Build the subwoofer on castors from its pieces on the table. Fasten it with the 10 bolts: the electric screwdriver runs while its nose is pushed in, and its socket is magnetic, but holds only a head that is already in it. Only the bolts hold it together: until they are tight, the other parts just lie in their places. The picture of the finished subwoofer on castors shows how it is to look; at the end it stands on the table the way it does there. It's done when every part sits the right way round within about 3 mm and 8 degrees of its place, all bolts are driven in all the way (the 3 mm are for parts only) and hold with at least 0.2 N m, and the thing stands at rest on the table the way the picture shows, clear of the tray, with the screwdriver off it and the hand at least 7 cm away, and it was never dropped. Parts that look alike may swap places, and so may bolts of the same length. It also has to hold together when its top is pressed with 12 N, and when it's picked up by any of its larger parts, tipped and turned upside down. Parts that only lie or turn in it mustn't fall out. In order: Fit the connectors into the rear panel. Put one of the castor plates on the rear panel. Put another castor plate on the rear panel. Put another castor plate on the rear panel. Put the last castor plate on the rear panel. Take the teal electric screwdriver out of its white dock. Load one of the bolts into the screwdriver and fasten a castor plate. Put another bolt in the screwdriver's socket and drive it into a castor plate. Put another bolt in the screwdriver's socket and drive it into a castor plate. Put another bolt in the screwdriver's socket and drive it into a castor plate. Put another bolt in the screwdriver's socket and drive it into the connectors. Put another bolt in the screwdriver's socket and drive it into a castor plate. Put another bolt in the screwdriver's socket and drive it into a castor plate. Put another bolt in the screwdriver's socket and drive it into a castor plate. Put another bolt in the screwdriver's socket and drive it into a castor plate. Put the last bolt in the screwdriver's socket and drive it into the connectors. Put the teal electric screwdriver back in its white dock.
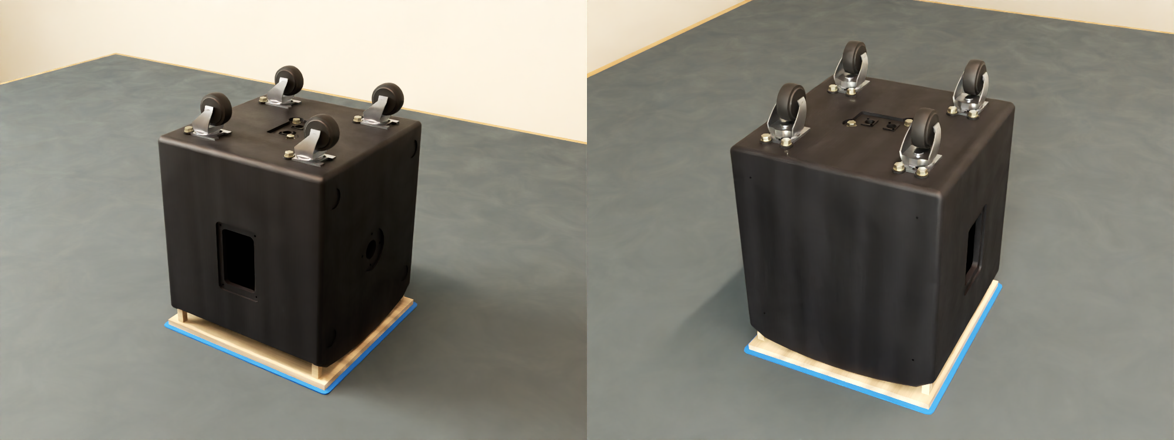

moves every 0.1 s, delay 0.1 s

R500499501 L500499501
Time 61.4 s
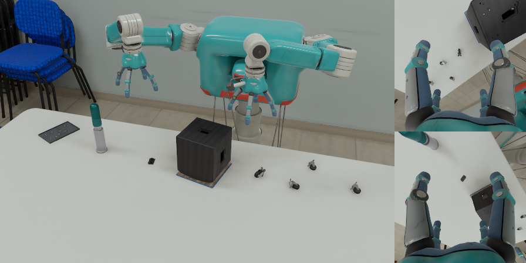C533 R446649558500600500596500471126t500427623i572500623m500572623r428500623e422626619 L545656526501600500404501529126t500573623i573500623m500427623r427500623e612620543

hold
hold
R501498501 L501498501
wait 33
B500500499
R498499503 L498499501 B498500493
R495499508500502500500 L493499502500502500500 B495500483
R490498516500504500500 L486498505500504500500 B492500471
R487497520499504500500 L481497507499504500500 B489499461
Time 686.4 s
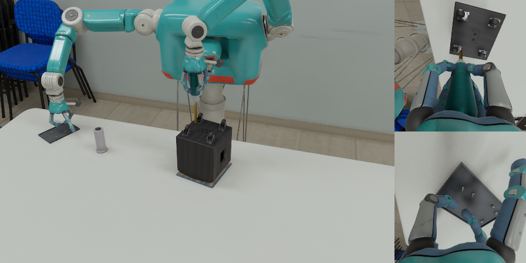C533 R350724613500600500429500429011t500488611i595500609m500512611r404500609e367626668 L498652556500600500545500411026t500520622i520500622m500480622r479500622e557562580

L501501501i459505465m501539469r541504464
Li459505465m501539469r541504464
Li459505465m501539469r541504464
L500502501i459505465m501539469r541504464
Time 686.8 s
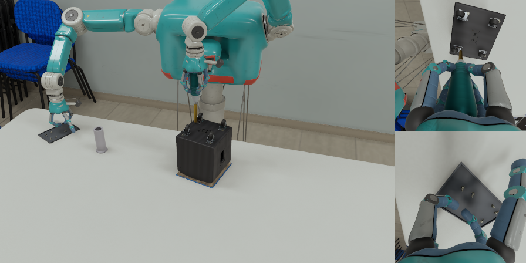C533 R350724613500600500429500429011t500488611i595500609m500512611r404500609e367626668 L498652556500600500545500411026t500520622i520500622m500480622r479500622e557562580

Li459505465m501539469r541504464
L501503500i459505465m501539469r541504464
Li459505465m501539469r541504464
Li459505465m501539469r541504464
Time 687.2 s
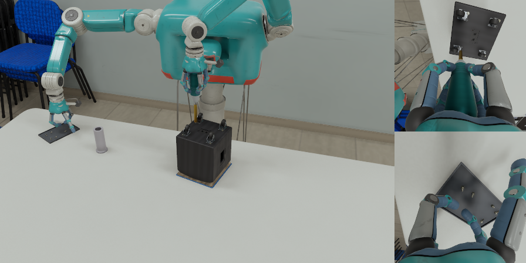C533 R350724613500600500429500429011t500488611i595500609m500512611r404500609e367626668 L498652556500600500545500411026t500520622i520500622m500480622r479500622e557563580

L500503501i459505465m501539469r541504464
Li459505465m501539469r541504464
Li459505465m501539469r541504464
Li459505465m501539469r541504464
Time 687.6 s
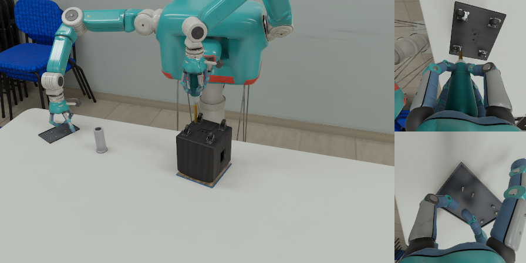C533 R350724613500600500429500429011t500488611i595500609m500512611r404500609e367626668 L498652556500600500545500411026t500520622i520500622m500480622r479500622e556563580

L501503501i459505465m501539469r541504464
Li459505465m501539469r541504464
Li459505465m501539469r541504464
L501503500i459505465m501539469r541504464
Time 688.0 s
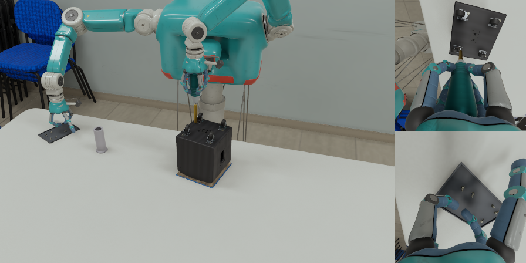C533 R350724613500600500429500429011t500488611i595500609m500512611r404500609e367626668 L498652557500600500545500411026t500520622i520500622m500480622r479500622e556563580

Li459505465m501539469r541504464
Li459505465m501539469r541504464
Li459505465m501539469r541504464
L500503501i459505465m501539469r541504464
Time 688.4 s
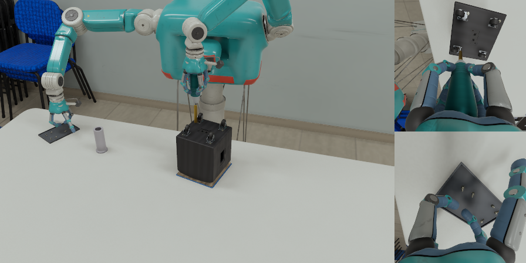C533 R350724613500600500429500429011t500488611i595500609m500512611r404500609e367626668 L498653556500600500545500411026t500520622i520500622m500480622r479500622e556563580

R502498500500501500500 Li459505465m501539469r541504464
R508498500500503500500 Li459505465m501539469r541504464
R513498500500504500500 L501503501i459505465m501539469r541504464
R515498499500505500500 Li459505465m501539469r541504464
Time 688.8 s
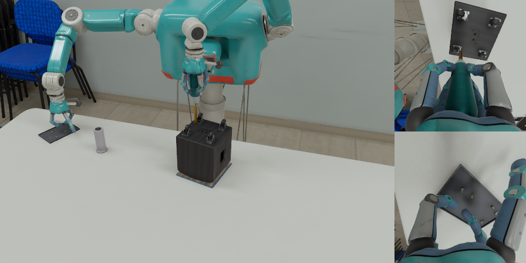C533 R353724613500600500427500432011t500488611i595500609m500512611r404500609e367625668 L498653556500600500545500411026t500520622i520500622m500480622r479500622e556563580

R514499499500504500500 L501503500i459505465m501539469r541504464
Li459505465m501539469r541504464
R502498500500501500500 Li459505465m501539469r541504464
L500503501i459505465m501539469r541504464
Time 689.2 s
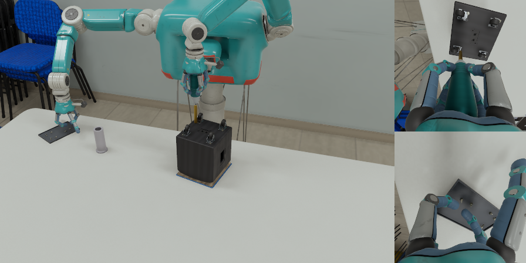C533 R357724613500600500424500435011t500488611i595500609m500512611r404500609e367625668 L498653556500600500545500411026t500520622i520500622m500480622r479500622e556563580

Lt500470479i459505465m501539469r541504464
L501503501t500471481i459505465m501539469r541504464
R500499500 L501503501t500471480i459505465m501539469r541504464
Lt500470480i459505465m501539469r541504464
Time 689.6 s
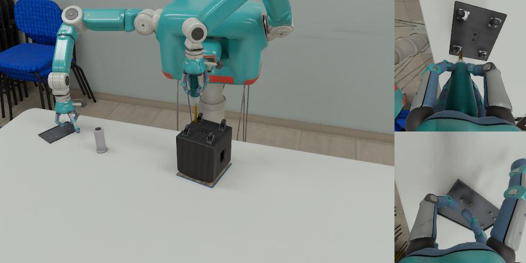C533 R357723613500600500424500435011t500488611i595500609m500512611r404500609e367625668 L498653556500600500546500411026t500520622i520500622m500480622r479500622e556563580

Li459505465m501539469r541504464
Li459504465m501539469r541504464
Li459504465m501539469r541504464
Li459504465m501539469r541504464
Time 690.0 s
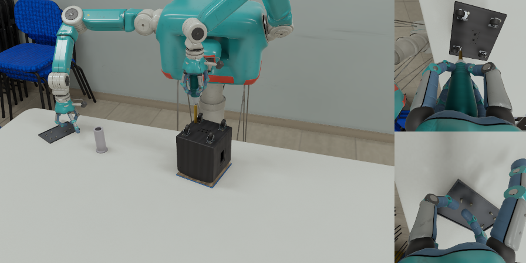C533 R357724613500600500424500435011t500488611i595500609m500512611r404500609e367625668 L498653556500600500545500411026t500520622i520500622m500480622r479500622e556563580

Li459504465m501539469r541504464
Li459504465m501539469r541504464
Li459504465m501539469r541504464
Li459504465m501539469r541504464
Li459504465m501539469r541504464
Li459504465m501539468r541504464
Li459504465m501539468r541504464
Li459504465m501539468r541504464
Li459504465m501539469r541504464
Lt500471480i459504465m501539469r541504464
R500501500500499500500 Li459504465m501539469r541504464
R500503500500498500500 Lt500470480i459504465m501539469r541504464
R501504500500498500500 Li459504465m501539469r541504464
R501504499500498500500 Li459504465m501539469r541504464
R500504499500497500500 Li459504465m501539468r541504464
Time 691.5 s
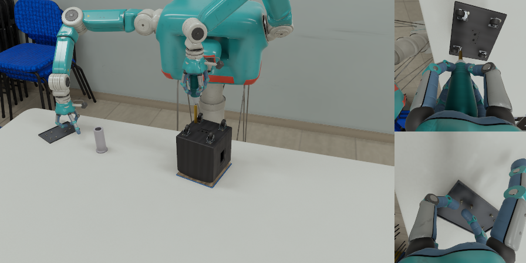C533 R357725612500600500426500433011t500488611i595500609m500512611r404500609e367627668 L498653556500600500545500411026t500520622i520500622m500480622r479500622e556563580

R500504500500497500500 Li459504465m501539468r541504464
R500504500 Li459504465m501539468r541504464
R500504500 Li459504465m501539469r541504464
R500504500 Li459504465m501539469r541504464
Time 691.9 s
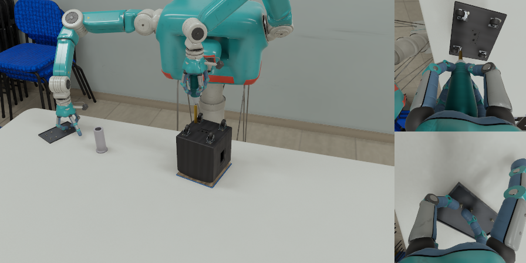C533 R357728612500600500428500431011t500488611i595500609m500512611r404500609e367629667 L498653556500600500545500411026t500520622i520500622m500480622r479500622e556563580

R500505500 Li459504465m501539468r541504464
R500505500 Li459504465m501539468r541504464
R500499500 L500504501i459504465m501539468r541504464
Li459504465m501539468r541504464
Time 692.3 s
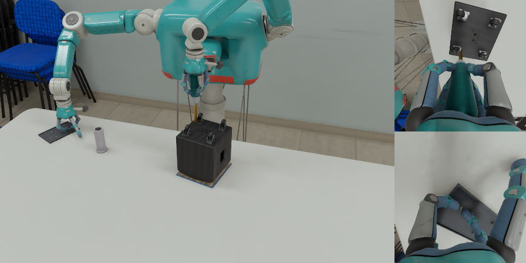C533 R357729612500600500428500431010t500488611i595500609m500512611r404500609e367630667 L498653557500600500545500411026t500520622i520500622m500480622r479500622e556563580

Lt500471481i459504465m501539469r541504464
Li459504465m501539469r541504464
Lt500470480i459504465m501539469r541504464
Rt500499500 Li459504465m501539469r541504464
Rm500501501 Li459504465m501539469r541504464
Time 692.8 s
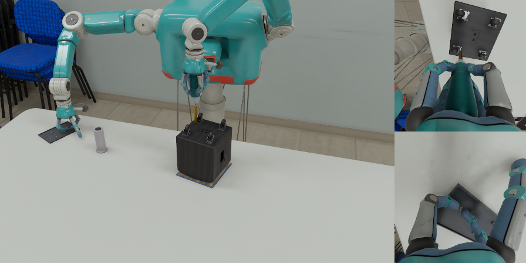C533 R357729612500600500428500431011t500488611i595500609m500512611r404500609e367630667 L498653556500600500545500411026t500520622i520500622m500480622r479500622e556563580

Rt500499501 Lt500471480i459504465m501539468r541504464
Li459504465m501539468r541504464
Rm500502501 Li459504465m501539469r541504464
Lt500470480i459504465m501539469r541504464
Li459504465m501539469r541504464
Li459504465m501539468r541504464
Lt500471480i459504465m501539468r541504464
Li459504465m501539468r541504464
Li459504465m501539469r541504464
Lt500470480i459504465m501539469r541504464
Li459504465m501539468r541504464
Li459504465m501539468r541504464
Lt500471480i459504465m501539468r541504464
Rt500499501 Li459504465m501539468r541504464
Li459504465m501539469r541504464
Lt500470480i459504465m501539468r541504464
Li459504465m501539468r541504464
Li459504465m501539468r541504464
Lt500471480i459504465m501539468r541504464
Li459504465m501539468r541504464
Li459504465m501539468r541504464
Rt500501500i501500500m500499500 Lt500470480i459504465m501539468r541504464
Rt500505500m500495500 Li459504465m501539468r541504464
R499500500 Li459504465m501539468r541504464
Rt500505500m500495500 Lt500471480i459504465m501539468r541504464
Rt500505500m500495500 Li459504465m501539468r541504464
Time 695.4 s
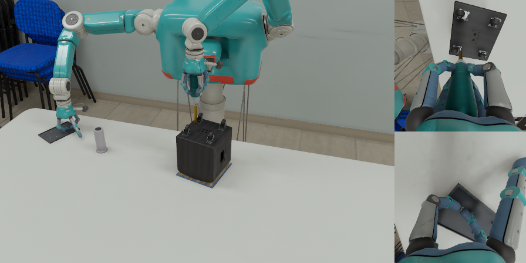C533 R357729612500600500428500431002t500493611i597500608m500508611r404500609e367630667 L498653556500600500545500411026t500520622i520500622m500480622r479500622e556563580

Rm500495500 Li459504465m501539468r541504464
Rt500500499m500499499 Lt500470480i459504465m501539468r541504464
Rt500502497i498500502m500495496r502500501 Li459504465m501539468r541504464
R500500500i496500504r504500503 Lt500471480i459504465m501539468r541504464
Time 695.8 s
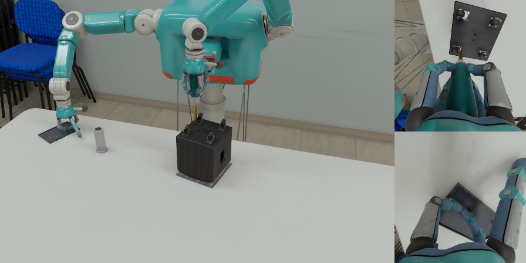C533 R357729612500600500428500431000t500495611i596500608m500506611r404500609e367630667 L498653556500600500545500411026t500520622i520500622m500480622r479500622e556563580

Rt500504498i495500504r505500504 Li459504466m501539469r541504464
Ri495500504m500494497r505500504 Li459504465m501539468r541504464
Rt500505497i495500504m500493495r505500504 Lt500470480i459504465m501539468r541504464
Ri495500504r506500504 Li459504465m501539468r541504464
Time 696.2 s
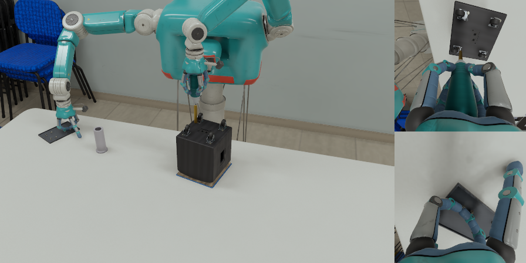C533 R357729612500600500428500431000t500495611i591500613m500506611r410500613e367630667 L498653556500600500545500411026t500520622i520500622m500480622r479500622e556563580

Ri494500504r506500504 Li459504465m501539468r541504464
Ri496500503 Lt500471480i459504465m501539468r541504463
Ri496500503r506500504 Li459504465m501539468r541504463
Ri495500503 Li459504465m501539468r541504464
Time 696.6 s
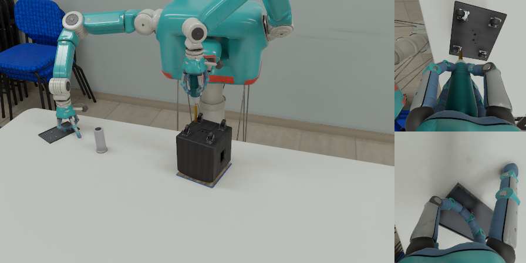C533 R357729612500600500428500431000t500495611i589500615m500506611r412500615e367630667 L498653556500600500545500411026t500520622i520500622m500480622r479500622e556563580

Ri496500503 Lt500470480i459504465m501539468r541504464
Li459504465m501539468r541504464
Rt500506496i496500503m500490493 Li459504465m501539468r541504464
R500498500t500507494m500489491 Lt500471480i459504465m501539468r541504464
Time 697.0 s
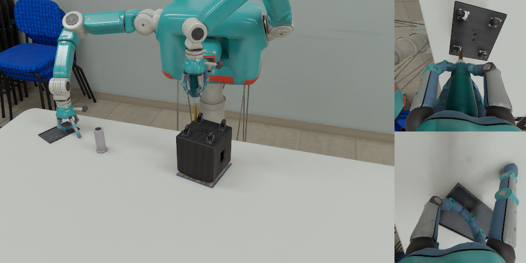C533 R357729612500600500428500431000t500495611i588500615m500506611r413500616e367630667 L498653556500600500545500411026t500520622i520500622m500480622r479500622e556563580

R500497500 Li459504465m501539468r541504464
R500494500r506500503 Li459504465m501539468r541504464
R500493500r506500503 Lt500470480i459504465m501539468r541504464
Rr506500503 Li459504465m501539468r541504464
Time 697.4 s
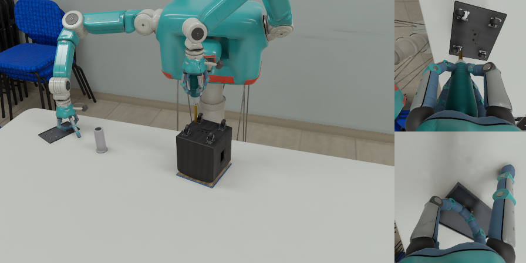C533 R357728612500600500428500431000t500495611i585500617m500506611r418500619e367629667 L498653556500600500545500411026t500520622i520500622m500480622r479500622e556563580

Rr506500503 Li459504465m501539468r541504464
Lt500471480i459504465m501539468r541504464
Li459504465m501539468r541504464
Li459504465m501539468r541504464
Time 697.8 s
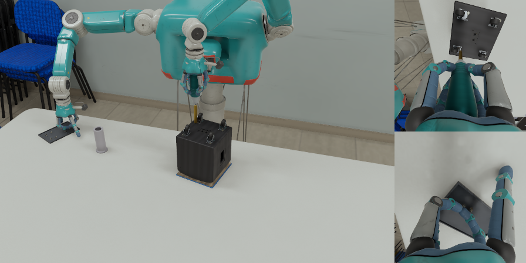C533 R357727612500600500428500431000t500495611i585500618m500506611r424500622e367629667 L498653556500600500545500411026t500520622i520500622m500480622r479500622e556563580

Lt500470480i459504465m501539468r541504464
Li459504465m501539468r541504464
Li459504465m501539468r541504464
Lt500471480i459504465m501539468r541504464
Li459504465m501539468r541504464
Li459504465m501539468r541504464
Rt500507495 Lt500470480i459504465m501539468r541504464
Li459504465m501539468r541504464
Li459504465m501539468r541504464
Lt500471480i459504465m501539468r541504464
Li459504465m501539468r541504464
Li459504465m501539468r541504464
L501502500t500470480i459504465m501539468r541504464
L501500500i459504465m501539468r541504464
L501499501i459504465m501539468r541504464
R500498500 L500499501i459504465m501539468r541504464
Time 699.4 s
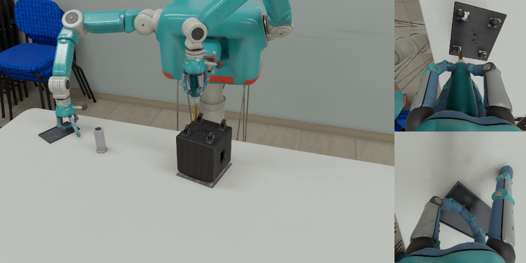C533 R357727612500600500428500431000t500495611i585500618m500506611r424500622e367629667 L498653556500600500545500411026t500520622i520500622m500480622r479500622e556563580

L500501501i459504465m501539468r541504464
L501504500i459504465m501539468r541504464
L501505500i459504465m501539468r541504464
Li459504465m501539468r541504464
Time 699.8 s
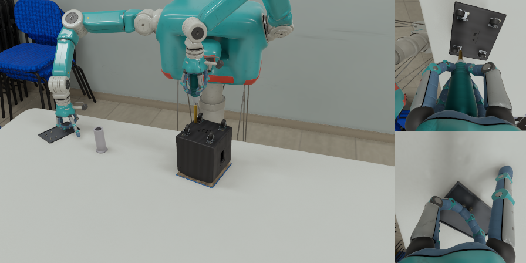C533 R357727612500600500428500431000t500495611i585500618m500506611r424500622e367629667 L498653556500600500546500411026t500520622i520500622m500480622r479500622e556563580

Li459504465m501539468r541504464
Li459504465m501539468r541504464
Li459504465m501539468r541504464
Li459504465m501539468r541504464
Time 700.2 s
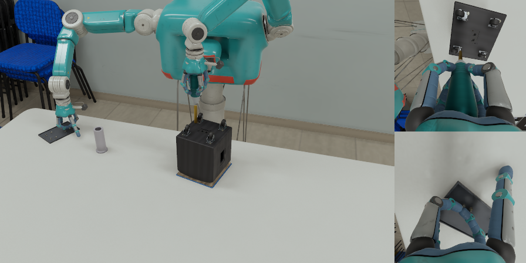C533 R357727612500600500428500431000t500495611i585500618m500506611r424500622e367629667 L498653556500600500545500411026t500520622i520500622m500480622r479500622e556563580

Li459504465m501539468r541504464
Li459504465m501539468r541504464
Li459504465m501539468r541504464
Li459504465m501539468r541504464
L501503501i459504465m501539468r541504464
Li459504465m501539468r541504464
Li459504465m501539468r541504464
Li459504465m501539468r541504464
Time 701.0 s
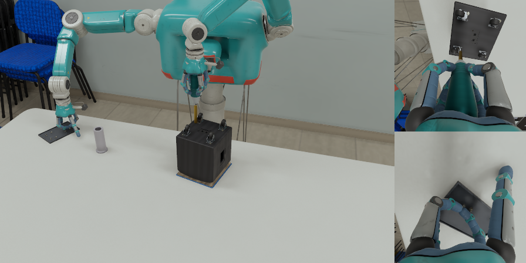C533 R357727612500600500428500431000t500495611i585500618m500506611r424500622e367629667 L498653556500600500545500411026t500520622i520500622m500480622r479500622e556563580

L500504501i459504465m501539468r541504464
Li459504465m501539468r541504464
L501503501t500471480i459504465m501539468r541504464
Li459504465m501539468r541504464
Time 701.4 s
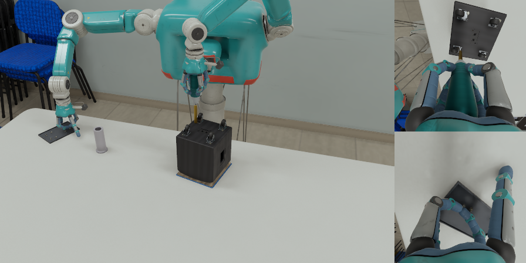C533 R357727612500600500428500431000t500495611i585500618m500506611r424500622e367629667 L498653556500600500545500411026t500520622i520500622m500480622r479500622e556563580

Lt500470480i459504465m501539468r541504464
Li459504465m501539468r541504464
Li459504465m501539468r541504464
Rm500488490 L501504500i459504465m501539468r541504464
